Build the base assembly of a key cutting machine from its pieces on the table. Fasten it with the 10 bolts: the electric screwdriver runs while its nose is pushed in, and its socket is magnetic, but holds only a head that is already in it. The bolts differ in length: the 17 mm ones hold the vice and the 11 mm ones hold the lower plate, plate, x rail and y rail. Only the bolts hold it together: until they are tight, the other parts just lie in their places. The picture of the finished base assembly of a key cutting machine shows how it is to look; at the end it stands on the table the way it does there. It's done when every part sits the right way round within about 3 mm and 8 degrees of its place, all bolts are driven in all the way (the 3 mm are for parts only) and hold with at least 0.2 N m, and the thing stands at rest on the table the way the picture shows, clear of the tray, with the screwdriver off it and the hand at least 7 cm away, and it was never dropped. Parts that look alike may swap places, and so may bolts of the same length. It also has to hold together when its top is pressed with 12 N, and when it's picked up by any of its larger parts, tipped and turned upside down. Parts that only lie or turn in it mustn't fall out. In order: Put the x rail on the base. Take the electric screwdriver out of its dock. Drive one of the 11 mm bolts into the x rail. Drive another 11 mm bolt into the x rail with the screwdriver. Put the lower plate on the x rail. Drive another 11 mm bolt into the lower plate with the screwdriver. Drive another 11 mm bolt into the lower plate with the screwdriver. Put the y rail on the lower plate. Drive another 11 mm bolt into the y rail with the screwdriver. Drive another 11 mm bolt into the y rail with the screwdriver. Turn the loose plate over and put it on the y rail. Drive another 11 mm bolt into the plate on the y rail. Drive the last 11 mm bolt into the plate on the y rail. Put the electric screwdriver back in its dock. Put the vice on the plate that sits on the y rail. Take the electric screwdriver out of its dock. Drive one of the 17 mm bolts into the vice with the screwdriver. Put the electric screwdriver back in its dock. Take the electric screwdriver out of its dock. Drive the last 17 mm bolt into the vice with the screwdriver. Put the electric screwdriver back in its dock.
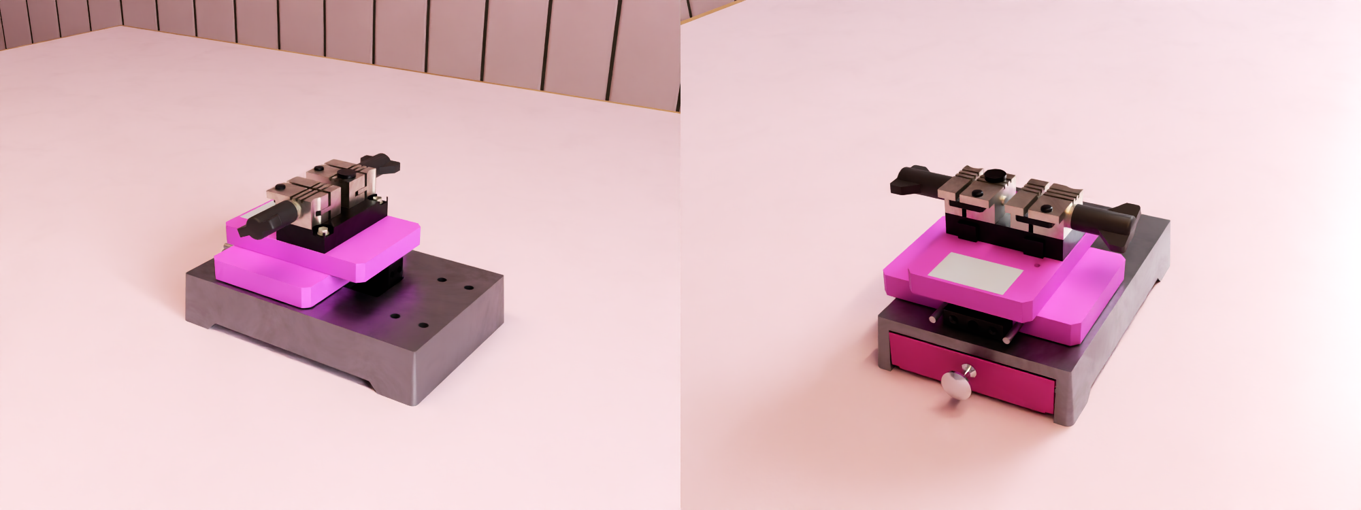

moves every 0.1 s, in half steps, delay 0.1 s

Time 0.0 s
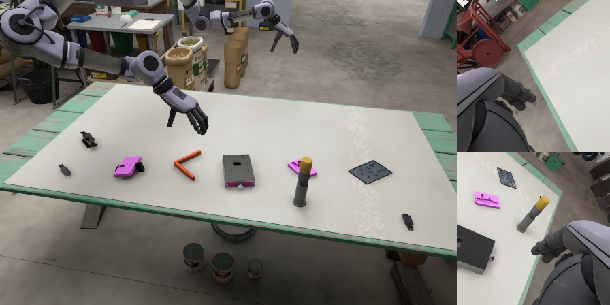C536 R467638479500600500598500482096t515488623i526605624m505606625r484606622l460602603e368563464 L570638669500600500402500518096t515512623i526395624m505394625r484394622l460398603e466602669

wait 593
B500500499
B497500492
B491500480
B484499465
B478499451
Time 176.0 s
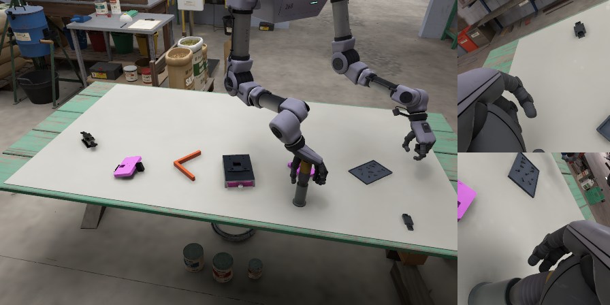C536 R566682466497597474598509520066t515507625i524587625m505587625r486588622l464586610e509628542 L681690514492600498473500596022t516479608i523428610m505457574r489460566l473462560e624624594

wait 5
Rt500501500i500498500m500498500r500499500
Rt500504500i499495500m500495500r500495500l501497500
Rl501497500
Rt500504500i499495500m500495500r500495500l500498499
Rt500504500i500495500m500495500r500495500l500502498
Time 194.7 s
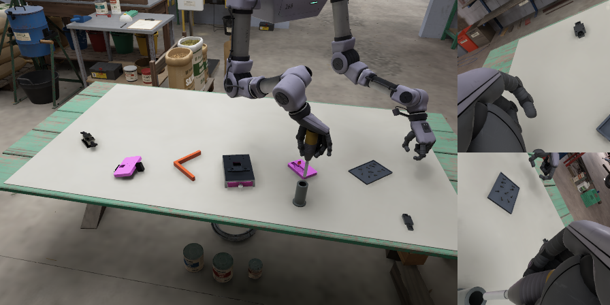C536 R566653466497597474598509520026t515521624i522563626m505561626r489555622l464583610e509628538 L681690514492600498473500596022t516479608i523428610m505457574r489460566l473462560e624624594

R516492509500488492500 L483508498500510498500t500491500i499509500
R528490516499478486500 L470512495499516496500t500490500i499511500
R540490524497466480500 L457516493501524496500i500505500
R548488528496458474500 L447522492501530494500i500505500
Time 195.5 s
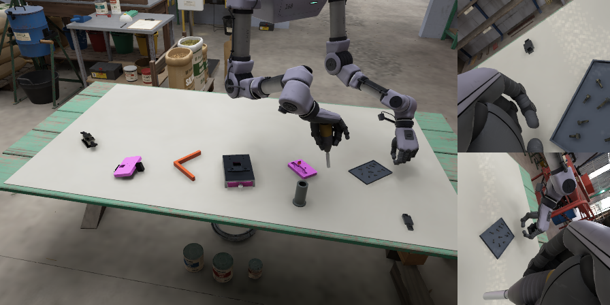C536 R583650475533591476579487560026t515522624i522563626m505561626r489555622l464583610e510627536 L664697512499600500504500600002t516468608i522444608m505457574r489460566l473462559e616625592

R519496512495484489500 L477508497501512498500t502484493i499512493m500500497r500500497l500500497
Ri498474488 Lt499503504i501491506m500500502r500500503l500500502
R502498500500498498500 Lm500500503l500500503
R500498500
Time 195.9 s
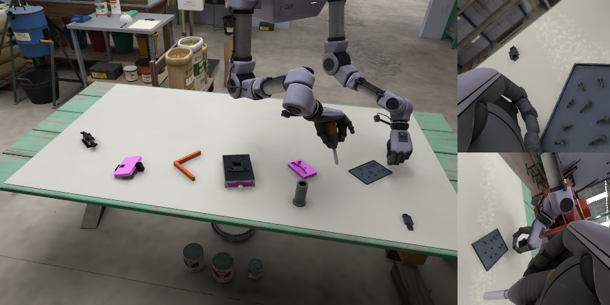C536 R586649477542588477571484568025t515521624i522563626m505561626r489555622l464583610e512627536 L660698511500600501511499599000t516461606i521448607m505457572r489460564l473463558e614625591

hold
hold
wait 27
Rt504539485
hold
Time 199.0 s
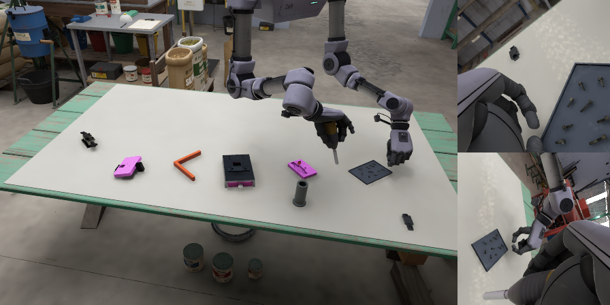C536 R587649477542588478571483568025t515521624i522563626m505561626r489555622l464583610e512627536 L660698511500600501511499599001t516465608i522442610m505457574r489459566l473462559e614625591

L500502500
L498506500
L498512500498500500500
L494522501
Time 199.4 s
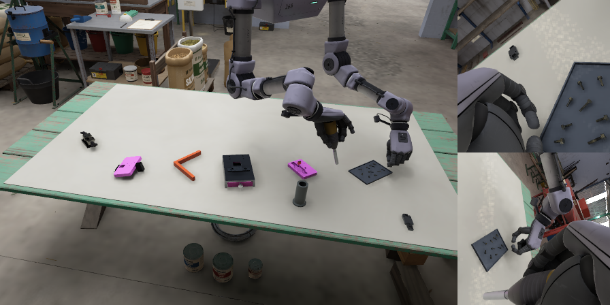C536 R587649477542588478571483568025t515521624i522563626m505561626r489555622l464583610e512627536 L660699511500600501511499599001t516465608i522442610m505457574r489459566l473462559e614625591

L493530504498498500500
L491530504496498501500
L493528504
L496524501
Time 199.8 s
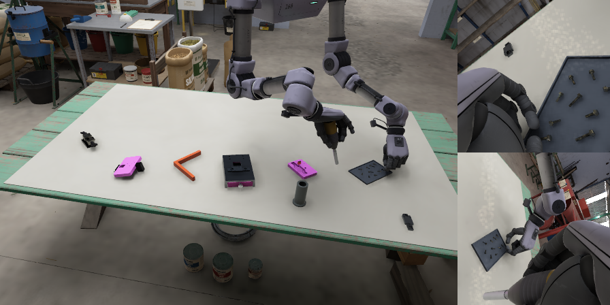C536 R587649477542588478571484568025t515521624i522563626m505561626r489555622l464583610e512627536 L659705512500600499510501599001t516465608i522442610m505457574r489459566l473462559e614625591

L500516498
L501510498
L502508500
hold
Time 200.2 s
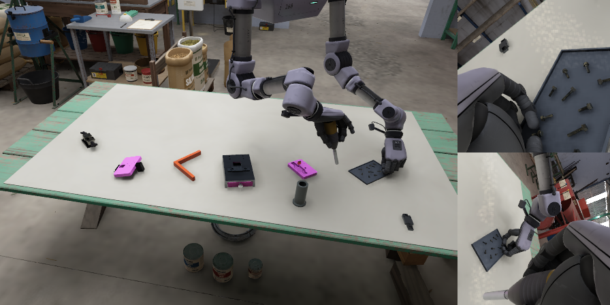C536 R587649477542588478571484568025t515521624i522563626m505561626r489555622l464583610e512627536 L658708512500600499510501599001t516465608i522442610m505457574r489459566l473462559e615625590

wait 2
Lt499501501
hold
Lt498501501
Rt505539485
hold
Lt499498500i500502500
Lt500497499i500503499m500500499r500500499l500500499
L500500500t501496499i500504498m500500497r500500497l500500497
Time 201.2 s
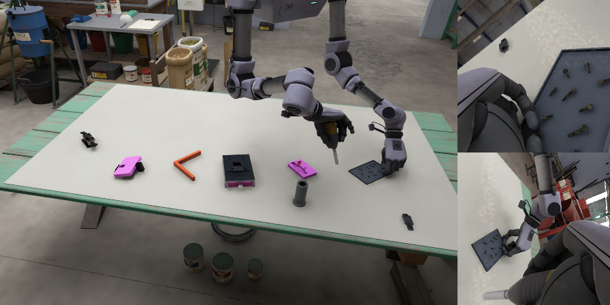C536 R587649477542588478571484568025t515521624i522563626m505561626r489555622l464583610e512627536 L658708512500600499510501599000t516464608i522443610m505457574r489459566l473462559e615625590

L500500500t501496499i500504498
Lt500497499m500500497r500500497
L502502500t499501501i500498501m500500503r500501502l500500503
Li500497502l500500503
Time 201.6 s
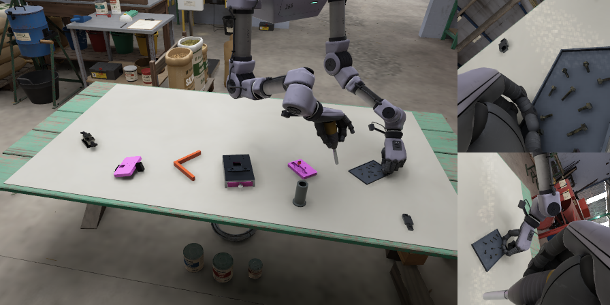C536 R587649477542588478571483568025t515521624i522563626m505561626r489555622l464583610e512627536 L658709512500600499510501599000t516460607i521447608m505457571r489459563l473462557e615625590

L500504500t499503502m500500503
L500504500t500499501i500502501
Lt500496501i500504501
Li500505500
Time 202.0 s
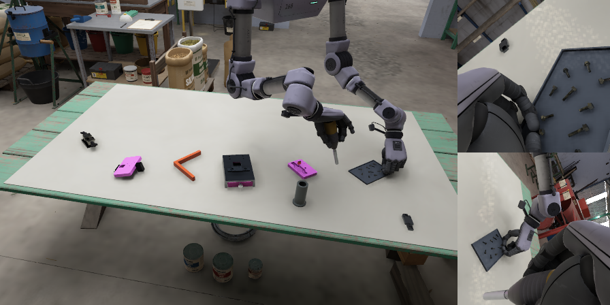C536 R587649477542588478571484568025t515521624i522563626m505561626r489555622l464583610e512627536 L659709512500600499510501599000t516461608i521446609m505457574r489460566l473462560e615625590

Lt499500500i500501500
L499504502t500498498i500502498m500500499r500499499l500500499
Lt500497498i500503497m500500497r500500497l500500497
Li500504498
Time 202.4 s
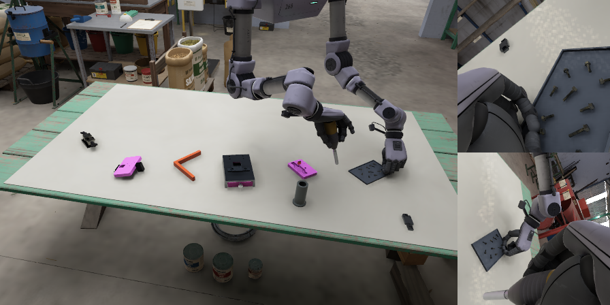C536 R587649477542588478571483568025t515521624i522563626m505561626r489555622l464583610e512627536 L659709512500600499510501599000t516459608i521447609m505457574r489460565l473462559e615625590

Lm500500497r500500497
Rm500486493 Lm500500497r500500497l500500498
Lm500500497r500500497l500500498
Lt501497499m500500497r500500497l500500498
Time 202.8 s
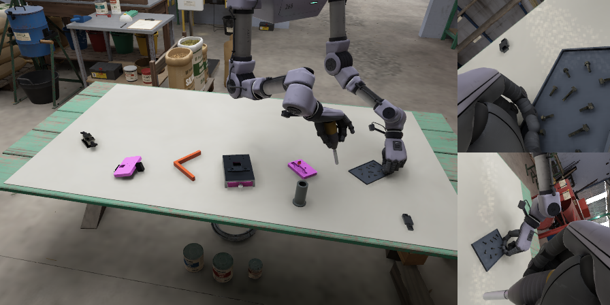C536 R587649477542588478571484568025t515521624i522563626m505561625r489555622l464583610e512627536 L659709512500600499510501599000t515459607i521448609m505457570r489460561l473462556e615625590

Lm500500497l500500498
L499500502m500500497r500499498l500499498
L500496502
L500486500m500499498r500499499l500499499
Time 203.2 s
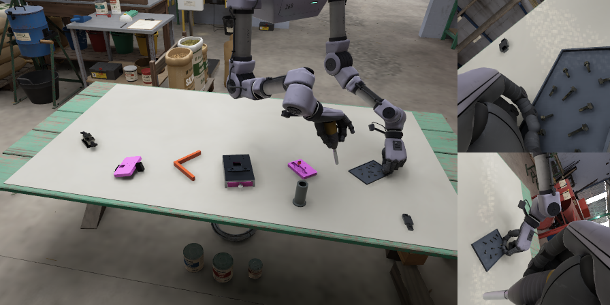C536 R587649477542588478571483568025t515521624i522563626m505561625r489555622l464583610e512627536 L658709512500600499510501599000t515459608i521448609m505456566r489460559l473462553e615625590

L502476500r500499499l500499499
L498468500r500499499
L497466503
Rt506539485 L498472500
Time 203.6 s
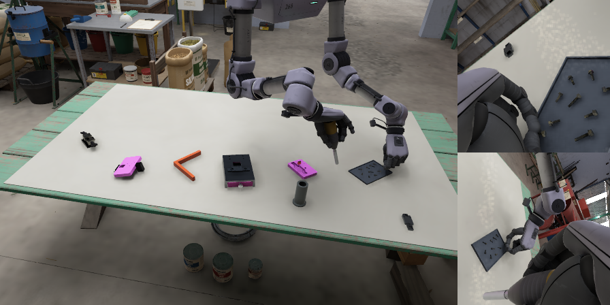C536 R587649477542588478571483568025t515521624i522563626m505561625r489555622l464583610e512627536 L658703512500600499510501599000t515459608i521448609m505456564r488458557l472461552e614626592

L500482498
hold
Rt504539485
hold
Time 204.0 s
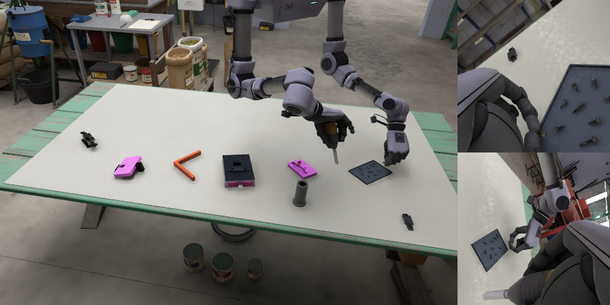C536 R587649477542588478571484568025t516521624i522563626m505561625r489555622l464583610e512627536 L658700512500600499510501599000t515459608i521448609m505455564r488458557l472461552e612626593

hold
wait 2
Lt502497499
hold
Li500504498
